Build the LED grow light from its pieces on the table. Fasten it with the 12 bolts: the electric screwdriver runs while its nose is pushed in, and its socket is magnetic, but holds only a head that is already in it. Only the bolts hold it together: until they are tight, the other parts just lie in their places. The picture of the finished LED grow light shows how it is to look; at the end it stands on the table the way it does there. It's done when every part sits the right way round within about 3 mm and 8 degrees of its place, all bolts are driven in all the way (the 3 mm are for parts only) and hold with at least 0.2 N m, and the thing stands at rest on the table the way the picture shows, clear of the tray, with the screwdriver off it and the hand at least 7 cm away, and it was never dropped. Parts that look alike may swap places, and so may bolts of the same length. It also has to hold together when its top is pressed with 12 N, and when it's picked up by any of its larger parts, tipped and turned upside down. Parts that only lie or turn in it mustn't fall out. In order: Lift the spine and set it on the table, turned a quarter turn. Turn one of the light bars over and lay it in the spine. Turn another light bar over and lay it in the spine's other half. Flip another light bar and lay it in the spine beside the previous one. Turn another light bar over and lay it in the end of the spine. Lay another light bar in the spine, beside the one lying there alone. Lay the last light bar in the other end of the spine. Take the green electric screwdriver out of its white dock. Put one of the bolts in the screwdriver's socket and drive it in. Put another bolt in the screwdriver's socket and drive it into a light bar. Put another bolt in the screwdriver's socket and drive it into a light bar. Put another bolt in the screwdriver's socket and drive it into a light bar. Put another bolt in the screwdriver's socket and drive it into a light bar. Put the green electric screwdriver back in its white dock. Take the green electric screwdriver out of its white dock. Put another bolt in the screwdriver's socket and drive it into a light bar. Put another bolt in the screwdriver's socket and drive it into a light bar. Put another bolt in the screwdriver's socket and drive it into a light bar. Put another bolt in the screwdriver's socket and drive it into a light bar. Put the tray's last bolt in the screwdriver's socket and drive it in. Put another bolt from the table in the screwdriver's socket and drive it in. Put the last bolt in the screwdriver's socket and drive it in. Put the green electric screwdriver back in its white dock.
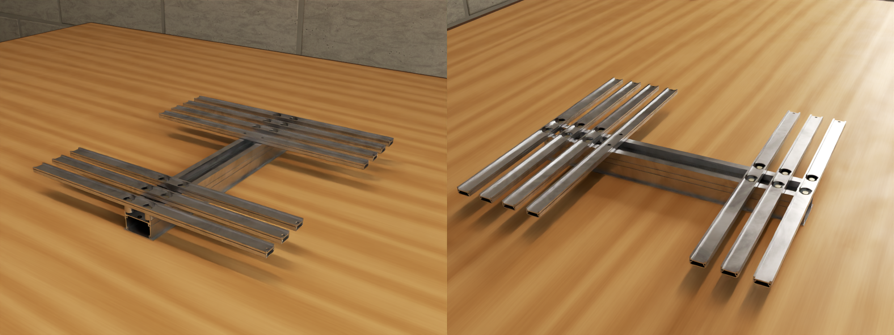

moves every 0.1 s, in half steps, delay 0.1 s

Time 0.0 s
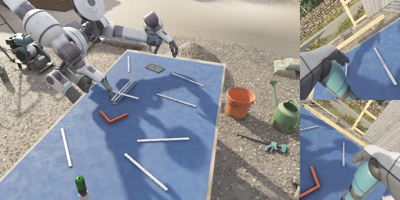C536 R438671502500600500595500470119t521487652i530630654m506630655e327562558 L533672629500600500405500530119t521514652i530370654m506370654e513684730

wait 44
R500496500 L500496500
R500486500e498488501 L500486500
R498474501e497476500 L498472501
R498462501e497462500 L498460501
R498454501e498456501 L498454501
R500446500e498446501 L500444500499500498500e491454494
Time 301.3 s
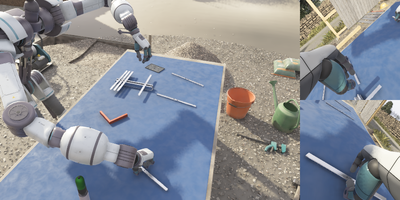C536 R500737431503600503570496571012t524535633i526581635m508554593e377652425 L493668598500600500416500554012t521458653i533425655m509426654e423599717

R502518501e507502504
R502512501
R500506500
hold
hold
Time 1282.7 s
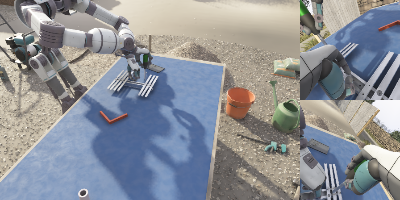C536 R496689616518598506578482561015t522543652i534574654m509582654e383603529 L474729629494598480432511572000t524456633i527427635m509446593e440668772

R500510500
R501510499
R500510500t501520493
R500510500m499486494
R500510500
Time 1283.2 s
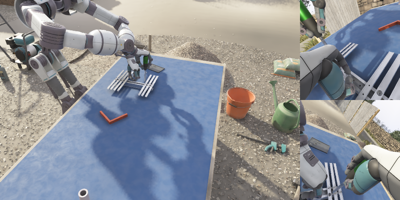C536 R496692616518598506578483561015t522543652i534574654m508582654e383605529 L474729629494598480432511572000t524456633i527427635m509446593e440668772

R500510500
R500510500
R500510500
R500510500
R500510500
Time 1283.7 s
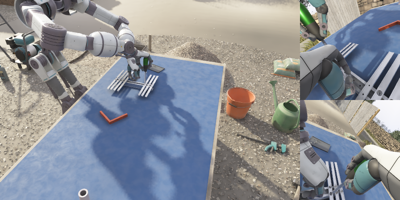C536 R496695616518598506578483561015t522543652i534574654m508582654e384607530 L474729629494598480432511572000t524456633i527427635m509446593e440668772

R500510500
R500510500501500501500e504500504
R500510500
R500508500
R499508501
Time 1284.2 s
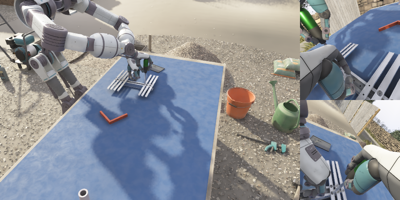C536 R497698616517598506578483560015t522543652i534574654m508582654e385608530 L474729629494598480432511572000t524456633i527427635m509446593e439667772

R499504501
R500502500
hold
R500502500
hold
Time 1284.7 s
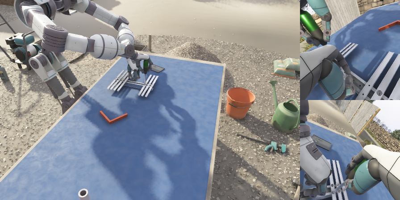C536 R497699617517598506578483560015t522543652i534574654m508582654e385608531 L474729629494598480432511572000t524456633i527427635m509446593e439667772

R500500500
R500500500
hold
R500500500
R500500500
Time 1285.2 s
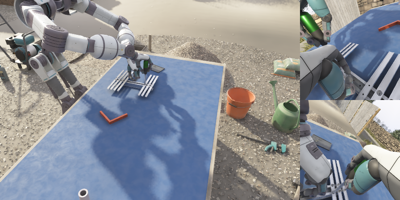C536 R497700616517598506578483560015t522543652i534574654m508582654e385609531 L474729629494598480432511572000t524456633i527427635m509446593e439667772

R499500501
R499500501
R499500501
hold
R500502500
R500498500
hold
Rt500520493
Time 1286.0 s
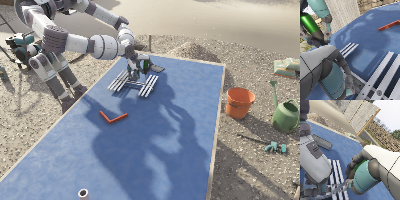C536 R497700617517598506578483560015t522543652i534574654m508582654e385609531 L474729629494598480432511572000t524456633i527427635m509446593e439667772

hold
hold
hold
hold
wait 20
Rm501486494
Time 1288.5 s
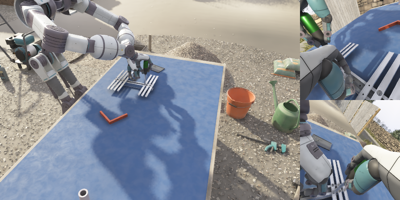C536 R497700617517598506578483560015t522543652i534574654m508582654e385609531 L474729629494598480432511572000t524456633i527427635m509446593e439667772

Rt500521492
Rm500486494
hold
hold
hold
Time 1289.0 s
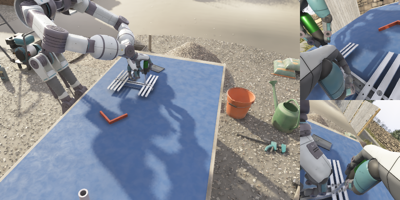C536 R497700617517598506578483560015t522543652i534574654m509582654e385609531 L474729629494598480432511572000t524456633i527427635m509446593e439667772

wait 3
Rt501521492
R500498500499500499500
R499500501
R499500501499500499500
hold
R500498500
R501498499
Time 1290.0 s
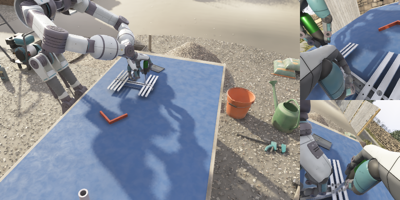C536 R497700617518598505578483561015t522543652i534574654m509582654e385610531 L474729629494598480432511572000t524456633i527427635m509446593e439667772

hold
R501498499
hold
R500498500
R499498501
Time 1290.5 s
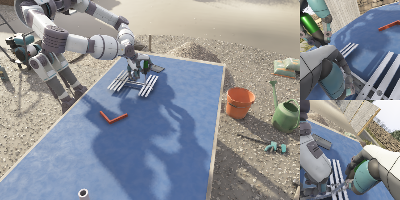C536 R497700617517598506578483561015t522543652i534574654m509582654e385609531 L474729629494598480432511572000t524456633i527427635m509446593e439667772

hold
hold
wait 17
Rt502521492
hold
hold
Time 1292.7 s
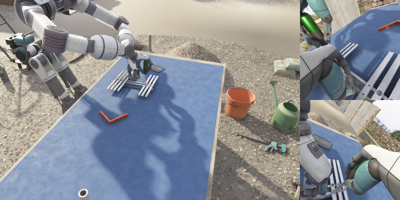C536 R497700617518598505578483561015t522543652i534574654m509582654e385610531 L474729629494598480432511572000t524456633i527427635m509446593e439667772

hold
hold
hold
hold
hold
hold
hold
Rt501521492
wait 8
R500500500
hold
hold
hold
hold
R497500500
hold
R497498500
hold
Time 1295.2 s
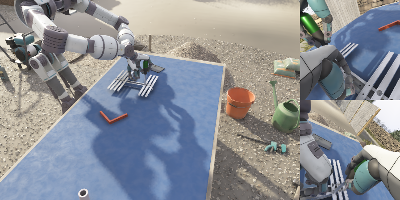C536 R496700617518598505578483561015t522543652i534574654m509582654e384610530 L474729629494598480432511572000t524456633i527427635m509446593e439667772

R500500500
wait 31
Ri498492497
hold
hold
Rm500485494
Rt501522492
hold
R501500499
R501502499
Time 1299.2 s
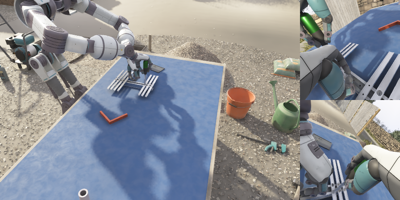C536 R496700617518598505578483561015t522543652i534574654m509582654e384610530 L474729629494598480432511572000t524456633i527427635m509446593e439667772

R500504500
R500508500
R500510500
R501512499
R500512500
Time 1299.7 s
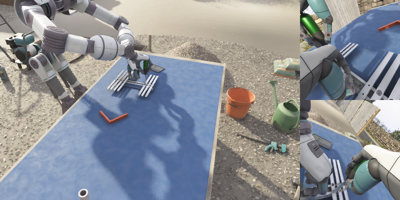C536 R497701617518598505578482561014t522543652i534574654m509582654e385610531 L474728629494598480432511572000t524456633i527427635m509446593e439667772

R500514500
hold
hold
hold
hold
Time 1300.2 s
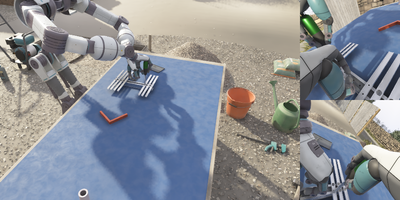C536 R497702617518598505578482561014t522543652i534574654m509582654e385611531 L474729629494598480432511572000t524456633i527427635m509446593e439667772

hold
hold
R501512499
hold
R500508500
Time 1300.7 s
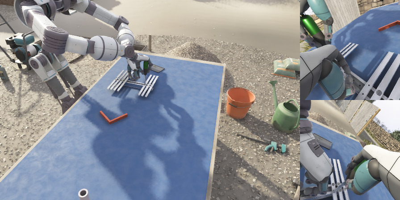C536 R497702617518598505578483561014t522543652i534574654m509582654e385611531 L474728629494598480432511572000t524456633i527427635m509446593e439667772

R500502500
R500500497t502522492
R500500497
R500500500
R500500500
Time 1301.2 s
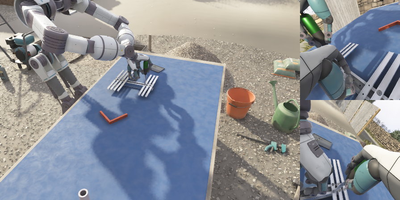C536 R497701617518598505578483561015t522543652i534574654m509582654e385610531 L474729629494598480432511572000t524456633i527427635m509446593e439667772

R500500500
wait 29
Ri498493498
hold
hold
hold
hold
R500502500
hold
R500506500t501521492
R500508500
R500512500
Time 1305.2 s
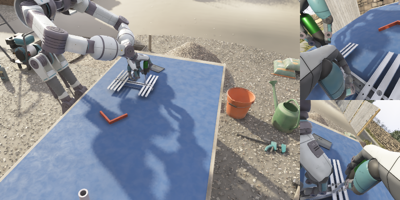C536 R496701617518598505578482561015t522543652i533574654m509582654e385611531 L474728629494598480432511572000t524456633i527427635m509446593e439667772

R500512500
R500512500
R501512499
R501512499500500500500
hold
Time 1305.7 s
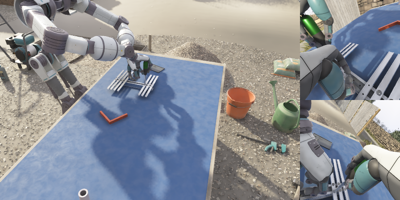C536 R497702617518598505578482561015t522543652i533574654m509582654e385611531 L474728629494598480432511572000t524456633i527427635m509446593e439667772

hold
Rt502522492
hold
hold
R500510500
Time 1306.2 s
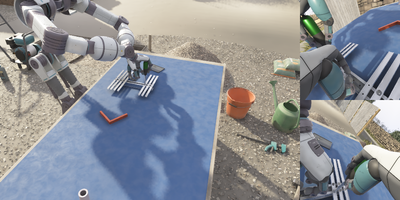C536 R497702617518598505578482561015t522543652i533574654m509582654e385611531 L474729629494598480432511572000t524456633i527427635m509446593e439667772

hold
hold
R501510499
hold
R503510497t507523492i500498499m498483493
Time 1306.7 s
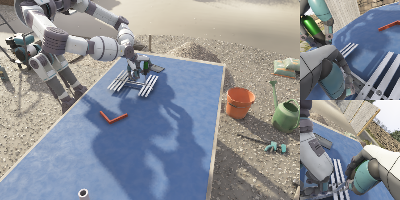C536 R496702617518598506577482561015t517542652i533571653m510584654e385611531 L474728629494598480432511572000t524456633i527427635m509446593e439667772

hold
Ri499496498
Rt504524491i499494498m499482493
Rt503525491i499493498
Rt504526490m499481493
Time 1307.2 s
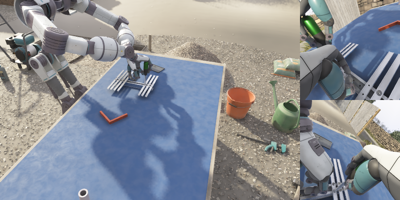C536 R497702617518598505577482561015t522543652i534573654m509583654e385612531 L474728629494598480432511572000t524456633i527427635m509446593e439667772

hold
hold
Rt503525491m500482493
Rt503524491
Ri498494498m500483493
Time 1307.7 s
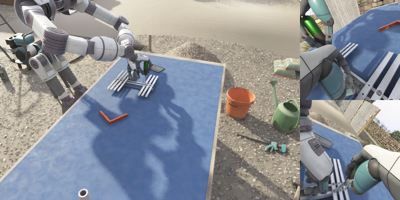C536 R497702617518598505577482561014t522543652i534573654m509583654e385612531 L474728629494598480432511572000t524456633i527427635m509446593e439667772

Rt502523491
R500512500t502521492i499495498m499485494
Rt501510497i500497499m500493498
Rt500499500i501500500m500499500
Ri500501500m500501500
